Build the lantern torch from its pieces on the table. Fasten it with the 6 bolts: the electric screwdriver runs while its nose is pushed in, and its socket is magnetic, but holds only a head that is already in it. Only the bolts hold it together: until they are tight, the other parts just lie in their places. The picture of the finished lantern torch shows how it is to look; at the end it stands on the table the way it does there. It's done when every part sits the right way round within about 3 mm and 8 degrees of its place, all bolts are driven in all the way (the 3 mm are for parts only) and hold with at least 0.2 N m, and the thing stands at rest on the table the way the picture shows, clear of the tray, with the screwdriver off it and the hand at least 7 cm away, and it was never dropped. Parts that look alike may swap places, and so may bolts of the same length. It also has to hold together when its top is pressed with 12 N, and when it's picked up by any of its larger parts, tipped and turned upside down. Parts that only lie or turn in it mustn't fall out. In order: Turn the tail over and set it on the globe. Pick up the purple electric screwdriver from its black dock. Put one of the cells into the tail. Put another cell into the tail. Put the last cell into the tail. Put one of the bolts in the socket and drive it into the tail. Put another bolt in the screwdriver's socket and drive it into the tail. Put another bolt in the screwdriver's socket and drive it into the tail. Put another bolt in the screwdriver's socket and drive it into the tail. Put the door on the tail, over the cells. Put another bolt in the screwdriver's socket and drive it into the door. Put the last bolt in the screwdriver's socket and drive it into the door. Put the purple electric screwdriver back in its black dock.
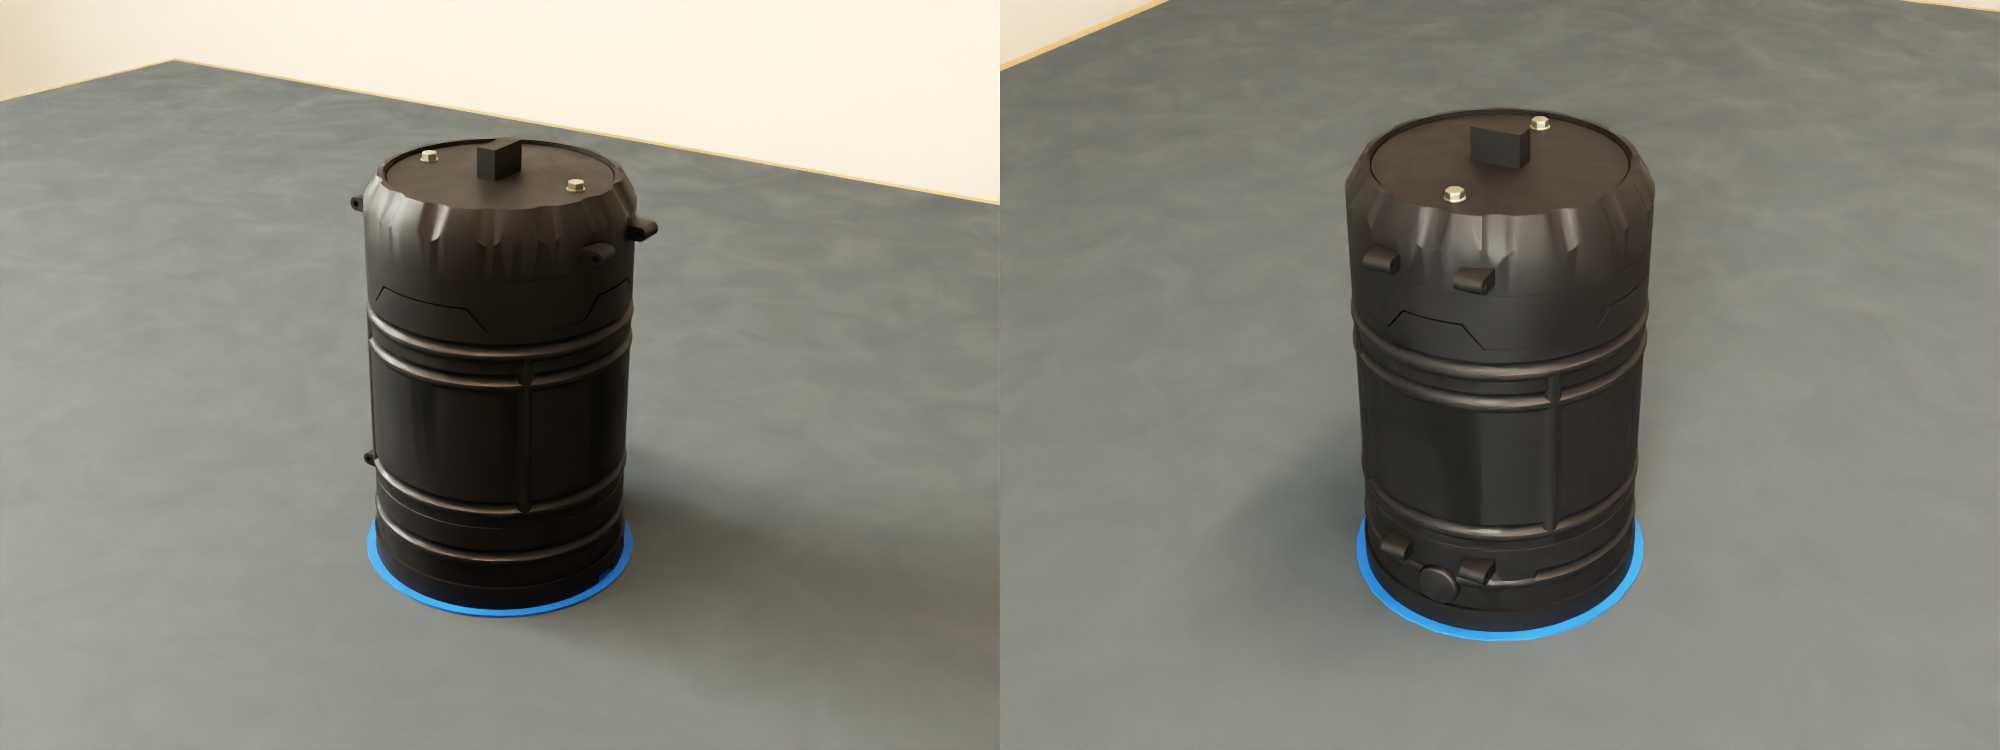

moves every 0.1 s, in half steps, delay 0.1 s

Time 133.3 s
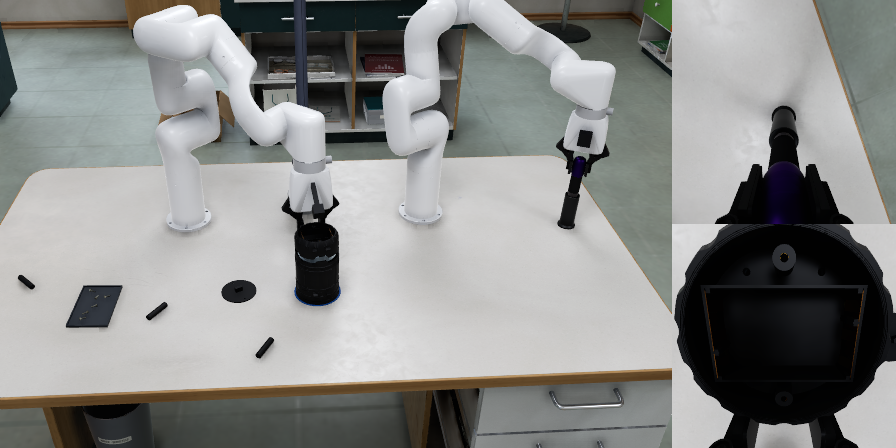C534 R486746610501600493403499478040e406640668 L664736667500600500593500463035e566640693

R500506500
R502504500
R501502498
R501500498
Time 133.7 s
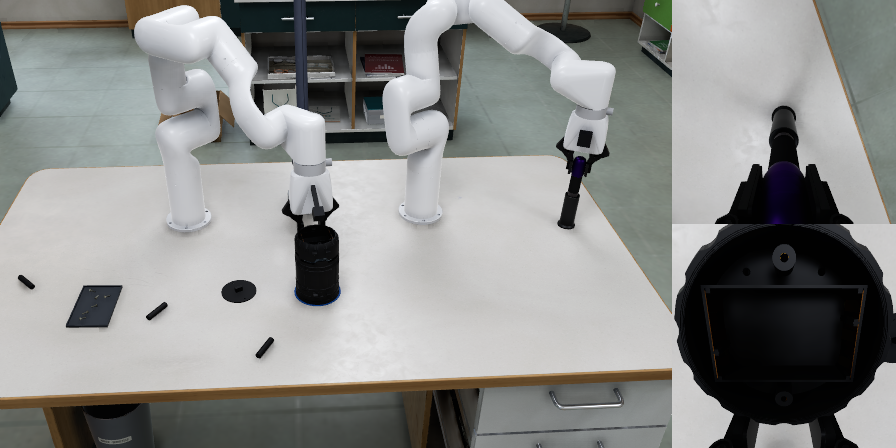C534 R486747610501600493403499477040e406640668 L664736667500600500593500463035e566640693

R501500496502500500500
R501500496504500501500
R501498498506500501500
R500498498506500501500
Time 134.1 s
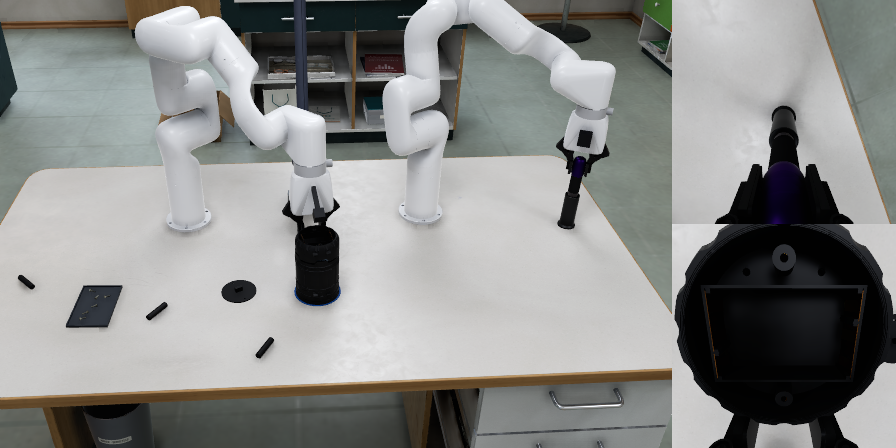C534 R486746609501600496403500477040e407640667 L664736667500600500593500463035e566640693

R500500500504500501500
R500500500504500501500
hold
R500500500502500501500
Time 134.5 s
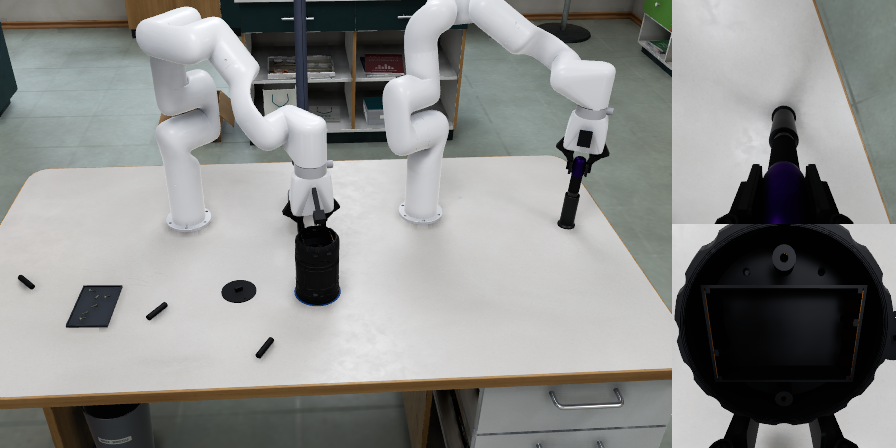C534 R486746609500600499403500477040e408641666 L664736667500600500593500463035e566640693

hold
hold
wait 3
R500500500500500500518
hold
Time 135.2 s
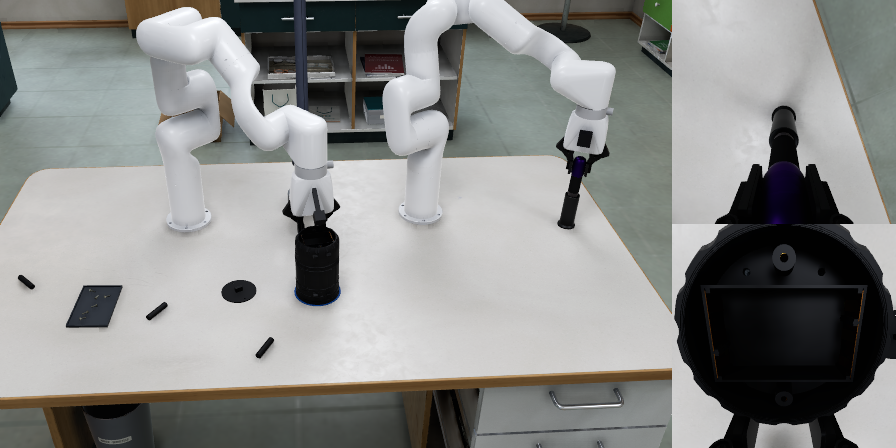C534 R486746609500600500403499477040e408641666 L664736667500600500593500463035e566640693

hold
hold
R500500500
hold
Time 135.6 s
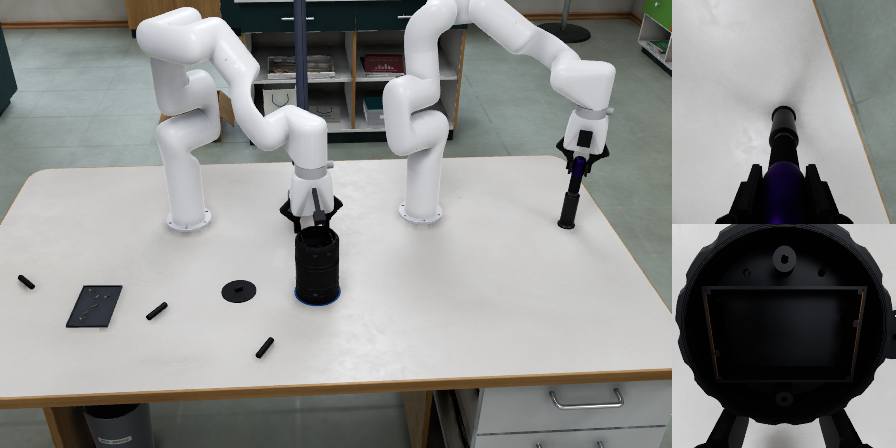C534 R486746609499600500403499477058e408641666 L664736667500600500593500463035e566640693

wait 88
R500488500
R500474500
R501454498
R498440499500500500470
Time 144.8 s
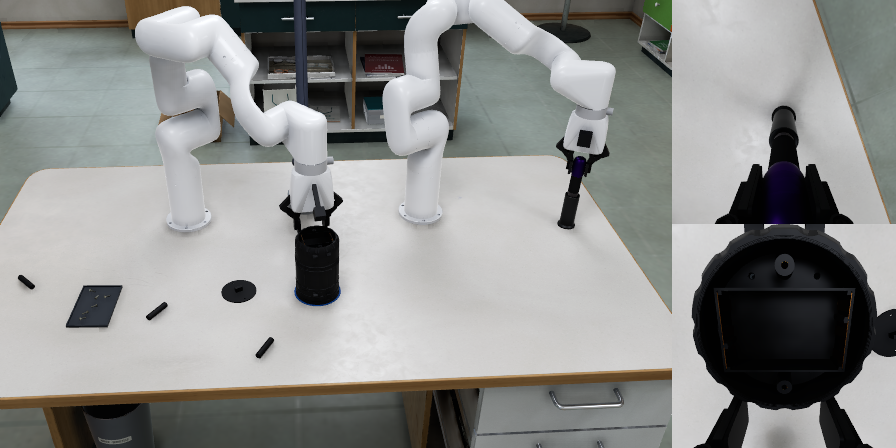C534 R486741609499600500403499477058e406640667 L664736667500600500593500463035e566640693

R477430491500504500500
R450436481500508500500
R423460469500514500500
R409486462502520500500
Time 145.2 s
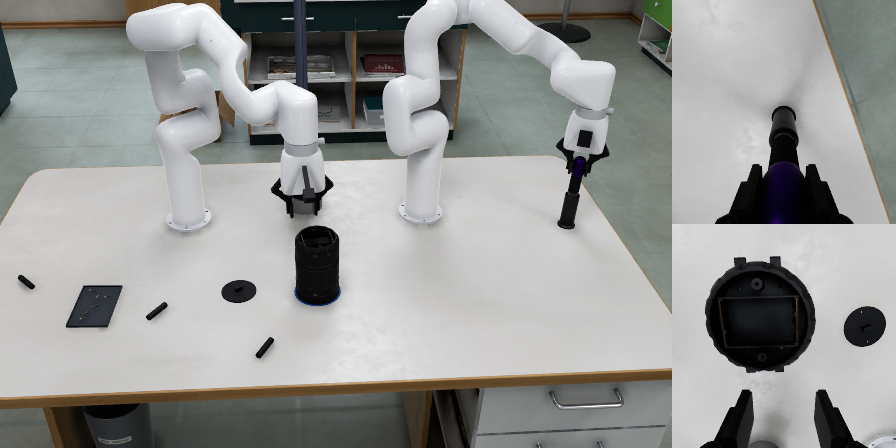C534 R477728606500600499402500482041e399640674 L664736667500600500593500463035e566640693

R400512460502524501500
R400520458500524502500
R404526461500524500500
R400532460500526500500
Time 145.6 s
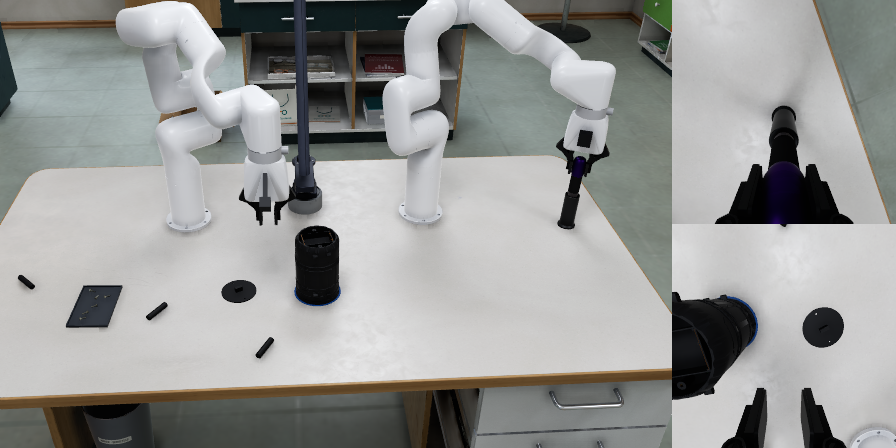C534 R456732597500600500400500500028e394640679 L664736667500600500593500463035e566640693

R402536462500524500500
R404538461500524502500
R406540461500524500500
R409542464500524500500
